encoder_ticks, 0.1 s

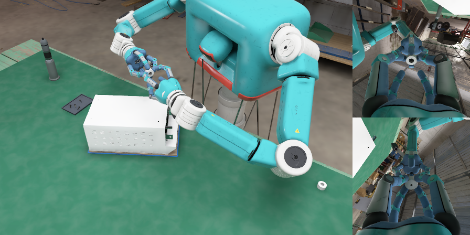R joints 43 45 -45 116 -54 28 130, 389 0 269, 0 100 0, 18 0 98, 21, tips 0 -17 122, 17 0 122, 0 17 123, -17 0 122. L joints 35 46 -36 117 -55 37 85, 388 39 269, 0 -100 0, 57 0 -82, 45, tips 0 29 123, 29 0 123, 0 -29 123, -29 0 123. Torso joints 410. Base. Camera 774 807 848, -39 -64 -66, -85 52 0
2536,2557,1532,3369,1430,2367,3528,21,0,-17,122,17,0,122,0,17,123,-17,0,122,2451,2571,1642,3379,1424,2465,3018,45,0,29,123,29,0,123,0,-29,123,-29,0,123,410,0,0,2048

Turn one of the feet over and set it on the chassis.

2537,2558,1531,3369,1430,2367,3530,6,0,-9,118,6,-1,117,0,5,117,-8,-1,118,2472,2556,1615,3376,1403,2440,3031,45,0,30,123,30,0,123,0,-30,123,-30,0,123,410,0,0,2048
